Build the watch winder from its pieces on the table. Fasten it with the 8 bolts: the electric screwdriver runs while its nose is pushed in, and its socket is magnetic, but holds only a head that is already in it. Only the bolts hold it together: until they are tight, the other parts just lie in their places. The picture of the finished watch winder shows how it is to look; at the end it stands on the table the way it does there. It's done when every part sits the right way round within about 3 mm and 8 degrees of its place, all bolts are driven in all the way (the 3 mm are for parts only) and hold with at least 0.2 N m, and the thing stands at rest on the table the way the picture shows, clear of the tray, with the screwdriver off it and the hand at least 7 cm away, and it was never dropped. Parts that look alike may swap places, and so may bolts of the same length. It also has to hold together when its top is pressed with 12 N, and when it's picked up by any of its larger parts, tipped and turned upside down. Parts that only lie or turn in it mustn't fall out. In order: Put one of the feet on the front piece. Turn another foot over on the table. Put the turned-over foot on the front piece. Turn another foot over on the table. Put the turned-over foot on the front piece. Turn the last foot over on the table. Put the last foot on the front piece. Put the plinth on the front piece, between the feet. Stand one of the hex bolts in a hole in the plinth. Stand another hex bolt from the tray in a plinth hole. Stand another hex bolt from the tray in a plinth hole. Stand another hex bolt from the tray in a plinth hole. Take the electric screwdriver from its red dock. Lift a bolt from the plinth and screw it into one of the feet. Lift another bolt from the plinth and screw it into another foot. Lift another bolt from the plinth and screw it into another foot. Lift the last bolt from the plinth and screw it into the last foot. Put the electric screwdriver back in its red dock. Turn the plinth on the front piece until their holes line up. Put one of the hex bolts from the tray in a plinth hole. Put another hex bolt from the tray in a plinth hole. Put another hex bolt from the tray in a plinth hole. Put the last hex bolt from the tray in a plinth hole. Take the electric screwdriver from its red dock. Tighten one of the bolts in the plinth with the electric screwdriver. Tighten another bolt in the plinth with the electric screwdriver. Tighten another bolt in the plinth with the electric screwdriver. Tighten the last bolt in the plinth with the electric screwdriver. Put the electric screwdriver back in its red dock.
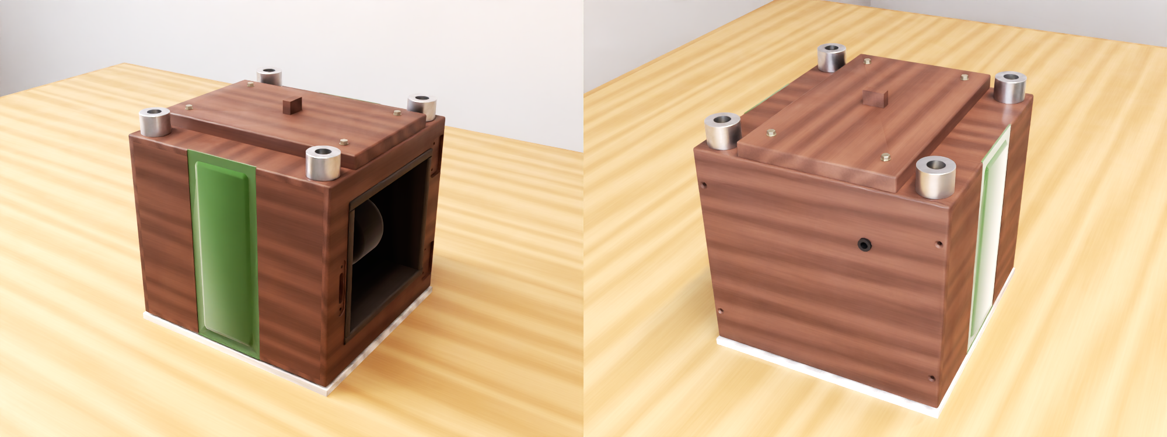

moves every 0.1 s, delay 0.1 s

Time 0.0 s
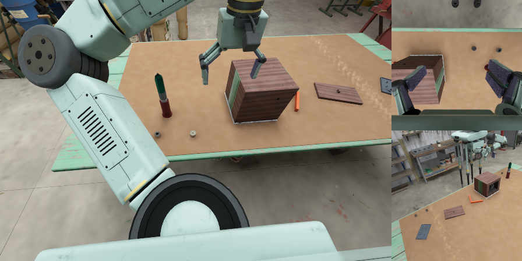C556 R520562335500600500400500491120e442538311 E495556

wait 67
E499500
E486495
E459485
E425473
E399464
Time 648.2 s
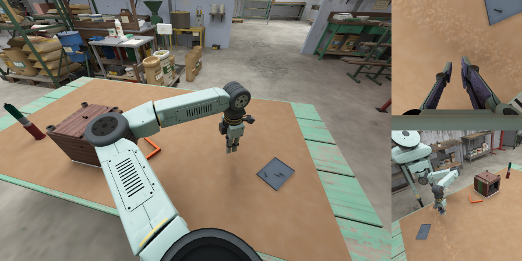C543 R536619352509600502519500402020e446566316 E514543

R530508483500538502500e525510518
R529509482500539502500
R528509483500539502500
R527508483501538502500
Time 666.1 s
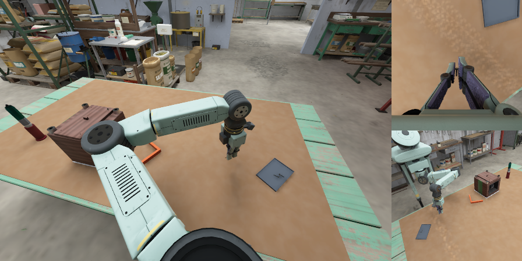C543 R532620346511599505546500411006e443571314 E514543

R459485510504461496500
R458482510506460496500
R456480510507460496500
R454479509508461496500
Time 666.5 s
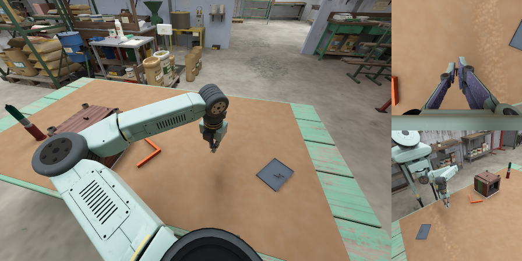C543 R515613350510598519588500452006e430567299 E514543

R452479508510460497500e482489461
R450479507512460499500
R448478508513460501500
R448476508513461503500
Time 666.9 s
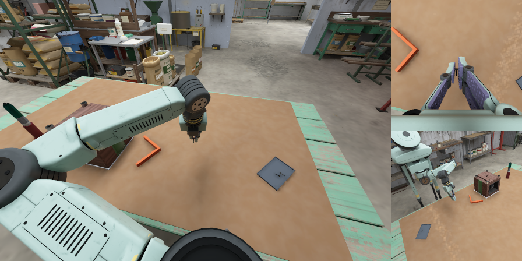C543 R493601353497593537600499509006e422560282 E514543

R448478506512462505500
R448477505512463507500
R446476504512463509500
R446477502511466510500
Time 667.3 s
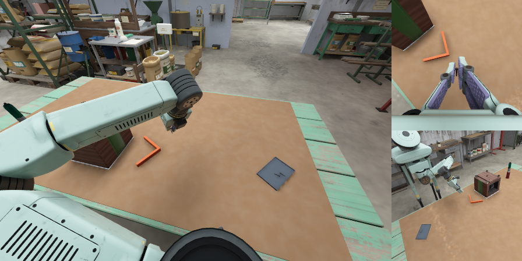C543 R471592356467584544580500560006e421549272 E514543

R446480500510468512500e505486500
R446483499509471514500e502498506
R445486498508474515500e500504507
R444488497507477517500e500504504
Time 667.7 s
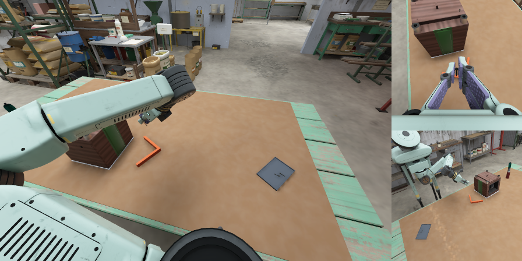C543 R447583356436569533545499589006e423543271 E514543

R446490496506481518500e500501501
R445493494505485519500e498501496
R446497492504489519500e496503491
R444500491504491519500
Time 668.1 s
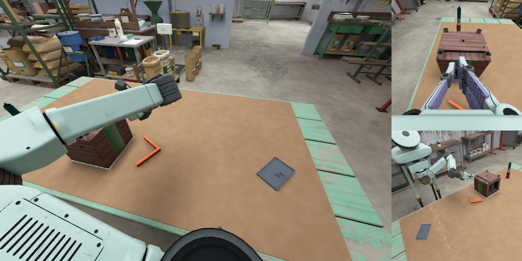C543 R420579353412544517519498598006e422544269 E514543

R446501492503493519500e495504488
R447501492502494519500
R452504493501495517500
R465508495501497513500
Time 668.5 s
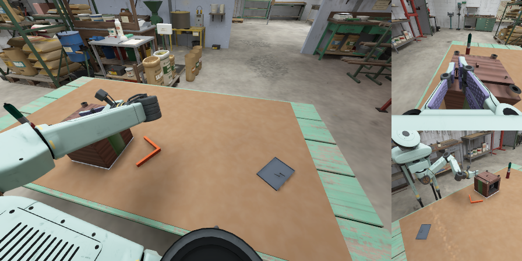C543 R401579350403522510510497599006e421545266 E514543

R478512497500498508500e500501502
R490512499500499504500
R497509500
R500506500
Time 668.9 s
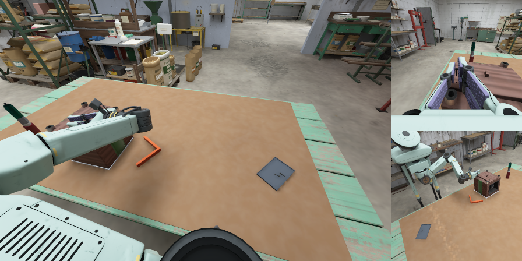C543 R392584349401511507507497600006e420546266 E514543

hold
hold
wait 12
R500501500
R500503501
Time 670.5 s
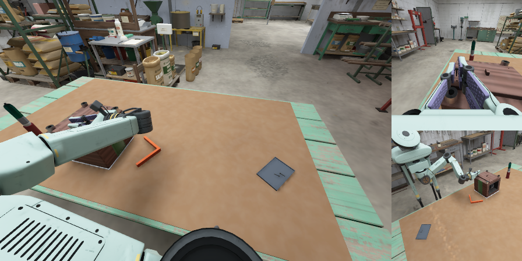C543 R392585349401511508507497600006e420547266 E514543

R500504501
R501504501
R501505501
R501505501
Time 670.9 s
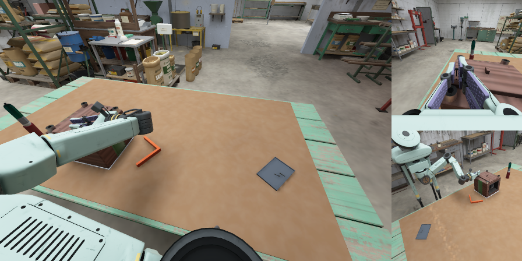C543 R393586349401511508507497600006e420548267 E514543

R500505500
R500504499
R500504499
R501502500
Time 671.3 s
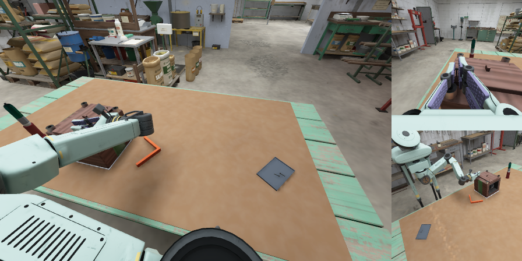C543 R393588349401511508507497600006e420549267 E514543

R501501500
R501501500
R500502500
R499502501
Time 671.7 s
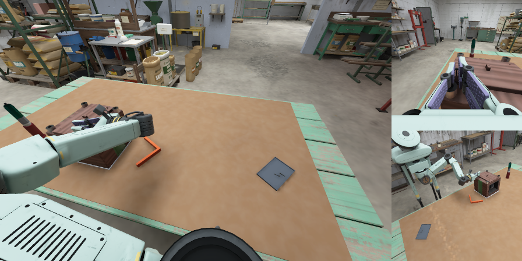C543 R393588349401511508507497600006e420549268 E514543

hold
hold
R501499500
R501500500
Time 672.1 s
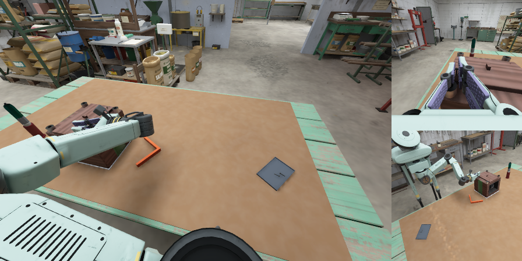C543 R393589350401511508507498600006e420549268 E514543

R501500501
hold
hold
R500500501
hold
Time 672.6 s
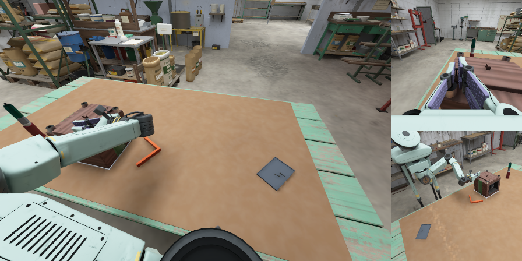C543 R393589350401511507507498600006e420549268 E514543

hold
R500501500
R500502500
R500503500
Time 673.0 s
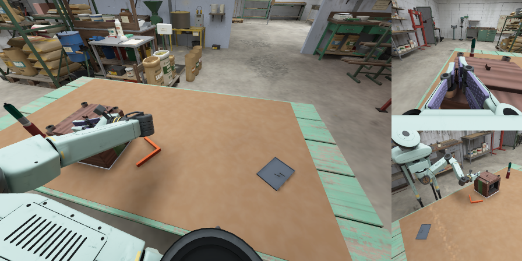C543 R393589350401511508507498600006e420549268 E514543

hold
hold
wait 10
R500501500
R500501500500500500505
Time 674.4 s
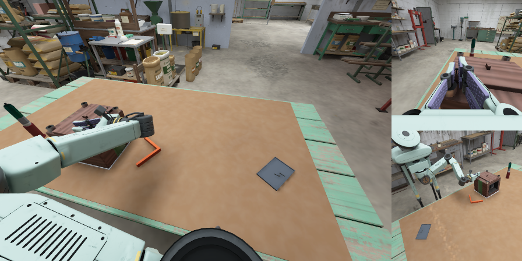C543 R393589350401511508507497600006e419550268 E514543

hold
hold
hold
hold
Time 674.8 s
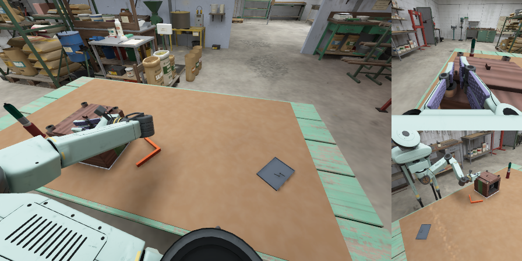C543 R393589350401511508507497600011e420550268 E514543

hold
hold
hold
hold
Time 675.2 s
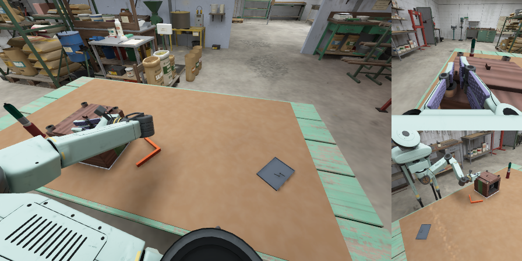C543 R393589350401511508507497600011e419550268 E514543

hold
hold
hold
hold
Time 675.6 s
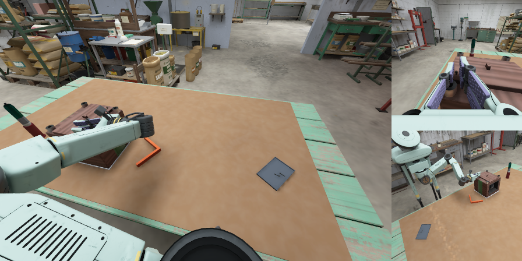C543 R393589350401511508507497600011e419550268 E514543

hold
hold
hold
hold
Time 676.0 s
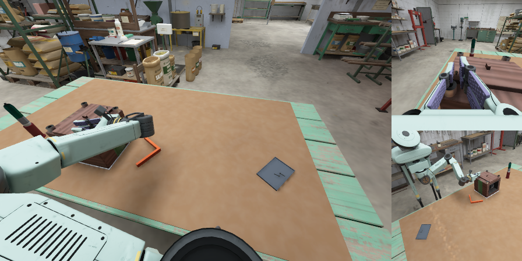C543 R393589350401511508507497600011e419550268 E514543

hold
hold
hold
hold
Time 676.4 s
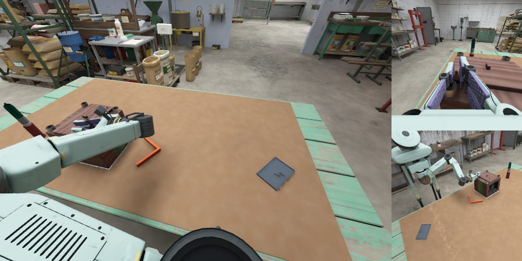C543 R393589350401511508507497600011e419550268 E514543

hold
hold
hold
hold
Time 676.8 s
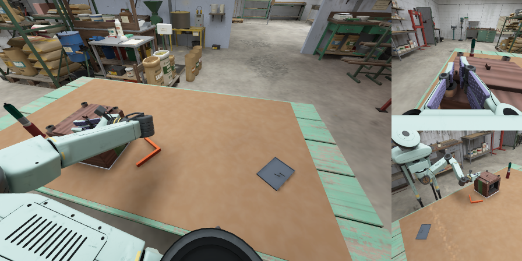C543 R393589350401511508507497600011e419550268 E514543

hold
hold
hold
hold
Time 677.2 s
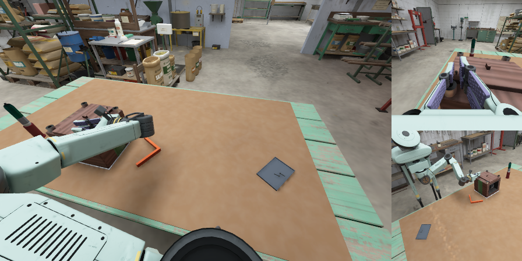C543 R393589350401511508507497600011e419550268 E514543

hold
hold
hold
hold
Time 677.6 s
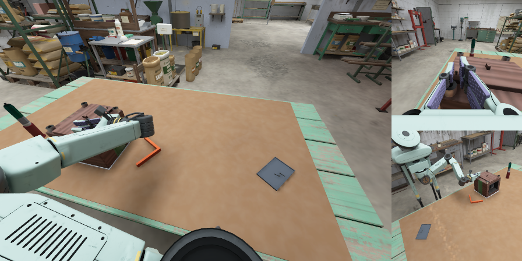C543 R393589350401511508507497600011e419550268 E514543

hold
hold
hold
hold
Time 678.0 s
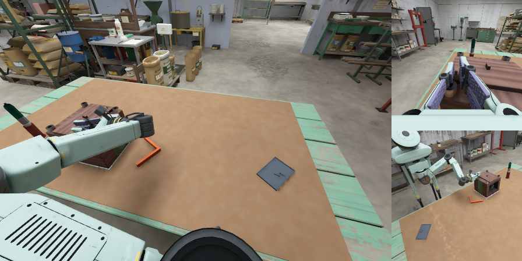C543 R393589350401511508507497600011e419550268 E514543

hold
hold
hold
hold
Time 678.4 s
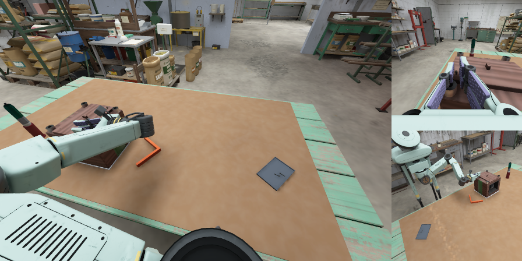C543 R393589350401511508507497600011e419550268 E514543

hold
hold
hold
hold
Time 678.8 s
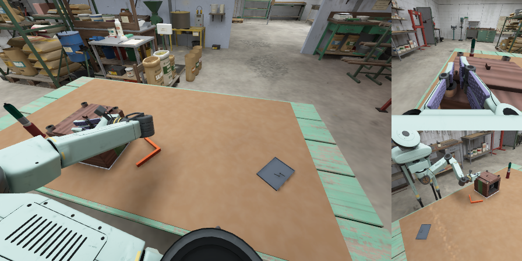C543 R393589350401511508507497600011e419550268 E514543

hold
hold
hold
hold
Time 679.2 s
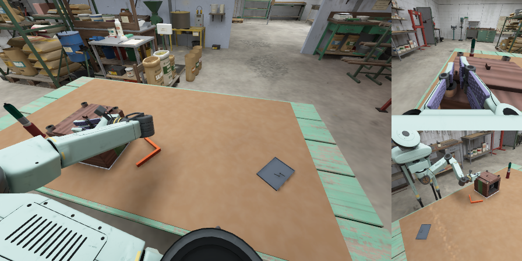C543 R393589350401511508507497600011e419550268 E514543

hold
hold
hold
hold
